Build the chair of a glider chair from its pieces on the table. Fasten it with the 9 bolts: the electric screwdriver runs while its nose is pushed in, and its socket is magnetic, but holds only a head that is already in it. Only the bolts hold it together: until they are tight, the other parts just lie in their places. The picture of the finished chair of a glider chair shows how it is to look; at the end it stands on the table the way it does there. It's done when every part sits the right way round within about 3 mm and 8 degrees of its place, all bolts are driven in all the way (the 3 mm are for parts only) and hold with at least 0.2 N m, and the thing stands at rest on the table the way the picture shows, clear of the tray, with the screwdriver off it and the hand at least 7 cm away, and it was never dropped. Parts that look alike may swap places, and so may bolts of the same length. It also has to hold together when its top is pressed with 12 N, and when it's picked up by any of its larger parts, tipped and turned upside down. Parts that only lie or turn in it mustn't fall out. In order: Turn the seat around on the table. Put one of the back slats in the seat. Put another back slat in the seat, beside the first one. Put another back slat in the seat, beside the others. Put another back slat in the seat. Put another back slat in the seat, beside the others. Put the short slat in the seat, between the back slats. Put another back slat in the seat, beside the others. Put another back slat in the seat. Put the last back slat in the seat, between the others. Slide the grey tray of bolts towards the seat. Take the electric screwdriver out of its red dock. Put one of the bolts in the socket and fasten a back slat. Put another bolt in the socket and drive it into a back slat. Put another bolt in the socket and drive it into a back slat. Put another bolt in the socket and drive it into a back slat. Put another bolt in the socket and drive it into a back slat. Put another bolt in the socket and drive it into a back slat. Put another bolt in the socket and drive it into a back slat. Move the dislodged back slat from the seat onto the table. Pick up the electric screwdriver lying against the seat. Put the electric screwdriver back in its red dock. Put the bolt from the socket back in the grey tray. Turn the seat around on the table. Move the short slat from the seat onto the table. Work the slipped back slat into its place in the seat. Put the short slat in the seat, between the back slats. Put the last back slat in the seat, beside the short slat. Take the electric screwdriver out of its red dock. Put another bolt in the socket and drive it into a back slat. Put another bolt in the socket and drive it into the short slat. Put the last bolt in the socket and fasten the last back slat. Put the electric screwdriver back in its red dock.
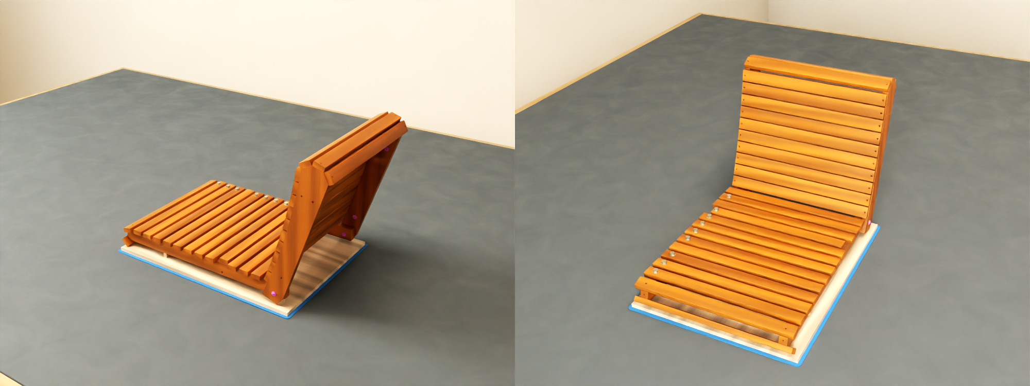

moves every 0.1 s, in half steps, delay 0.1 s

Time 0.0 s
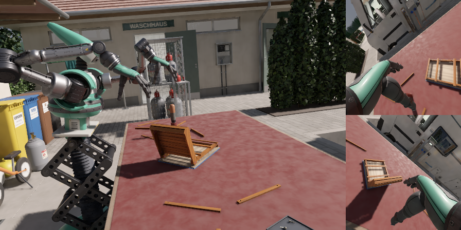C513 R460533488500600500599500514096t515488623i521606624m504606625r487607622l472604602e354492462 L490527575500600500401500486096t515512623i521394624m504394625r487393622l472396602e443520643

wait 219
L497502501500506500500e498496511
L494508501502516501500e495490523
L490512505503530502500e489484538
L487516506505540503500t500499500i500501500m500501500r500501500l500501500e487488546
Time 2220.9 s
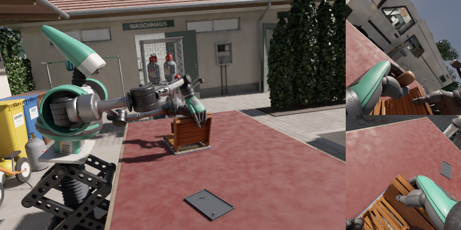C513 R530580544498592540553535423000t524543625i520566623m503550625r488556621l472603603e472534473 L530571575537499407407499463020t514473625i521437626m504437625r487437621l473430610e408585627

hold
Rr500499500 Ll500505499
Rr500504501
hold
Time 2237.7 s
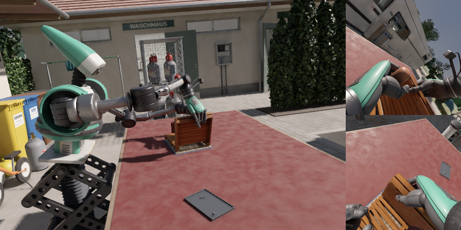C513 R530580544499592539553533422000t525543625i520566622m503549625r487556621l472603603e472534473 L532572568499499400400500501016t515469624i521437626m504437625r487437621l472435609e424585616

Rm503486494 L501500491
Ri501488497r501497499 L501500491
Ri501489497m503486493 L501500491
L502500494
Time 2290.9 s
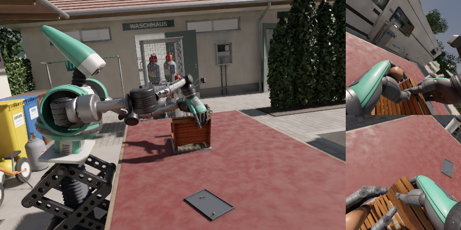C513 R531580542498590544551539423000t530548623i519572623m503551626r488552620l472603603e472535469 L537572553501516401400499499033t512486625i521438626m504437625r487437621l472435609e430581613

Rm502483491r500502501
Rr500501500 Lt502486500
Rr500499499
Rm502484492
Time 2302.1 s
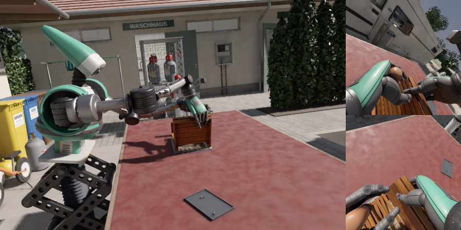C513 R531580542498590544551539423000t528548623i519571623m503551626r488552619l472603603e472535469 L538573551500520402400499500041t511494624i521438626m504437625r487437621l472435609e431580613

hold
hold
hold
hold
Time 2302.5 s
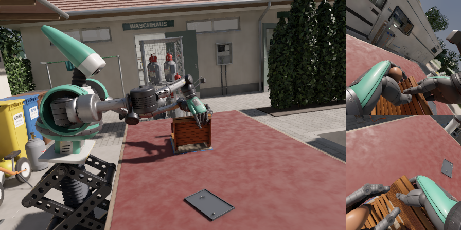C513 R531580542498590544551538423000t528548623i519571623m503551626r488552619l472603603e472535469 L538572551500520402400500500041t512494624i521438626m504437625r487437621l472435609e431580613

hold
hold
hold
L498504482499500502500
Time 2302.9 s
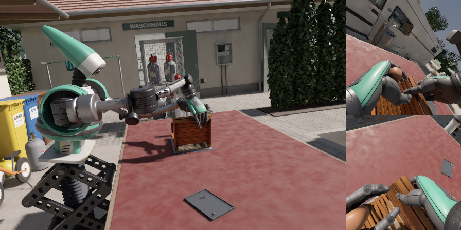C513 R531580542498590543551538423000t528548623i519571623m503551626r488552619l472603603e472535469 L538572551500520402400500500041t511493624i521438626m504437625r487437621l472435609e431581613

hold
hold
hold
L495506482
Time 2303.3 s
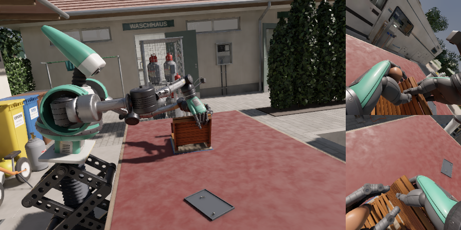C513 R531580542498590543551538423000t528548623i519571623m503551626r488552619l472603603e472535469 L538572551501520402400500499040t511492624i521438626m504437625r487437621l472435609e431581613

hold
hold
hold
hold
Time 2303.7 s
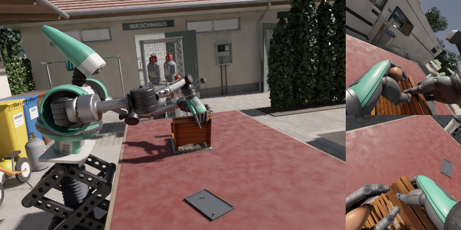C513 R531580542498590543551538423000t528548623i519571623m503551626r488552619l472603603e472535469 L538572551500520402400500500039t511492624i521438626m504437625r487437621l472435609e431581613

hold
hold
hold
hold
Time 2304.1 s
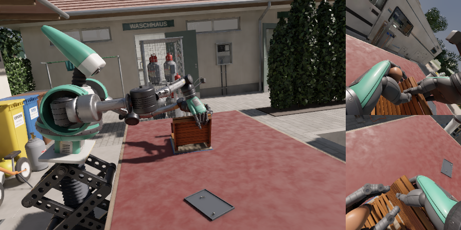C513 R531580542498590543551538423000t528548623i519571623m503551626r488552619l472603603e472535469 L538572551500519402400500500039t511491624i521438626m504437625r487437621l472435609e431581613

hold
hold
hold
hold
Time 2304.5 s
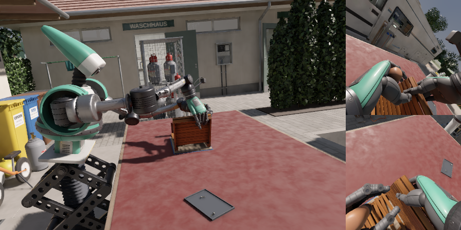C513 R531580542498590544551538423000t528548623i519571623m503551626r488552619l472603603e472535469 L538572551501519402400500499039t512492624i521438626m504437625r487437621l472435609e431581613

hold
hold
hold
hold
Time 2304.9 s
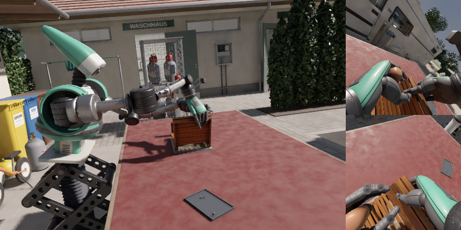C513 R531580542498590544551538423000t528548623i519571623m503551626r488552619l472603603e472535469 L538572551501519402400500500039t512491624i521438626m504437625r487437621l472435609e431581613

hold
hold
hold
hold
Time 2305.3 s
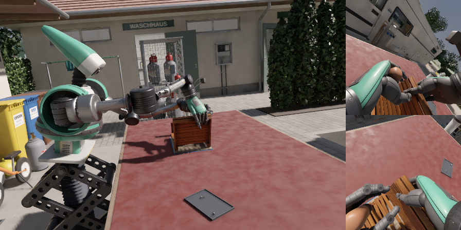C513 R531580542498590544551538423000t528548623i519571623m503551626r488552619l472603603e472535469 L538572551501519402400500499037t512490624i521438626m504437625r487437621l472435609e431581613

Lt503479500
hold
hold
hold
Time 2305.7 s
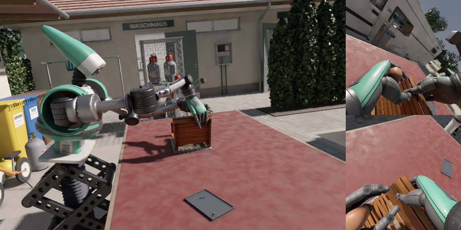C513 R531580542498590544551538423000t528548623i519571623m503551626r488552619l472603603e472535469 L538572551501519402400500499037t512489624i521438626m504437625r487437621l472435609e431581613

hold
hold
hold
hold
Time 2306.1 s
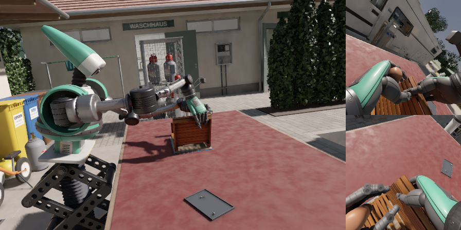C513 R531580542498590544551538423000t528548623i519571623m503551626r488552619l472603603e472535469 L537572551501519402400501499036t512488624i521438626m504437625r487437621l472435609e431581613

hold
hold
hold
hold
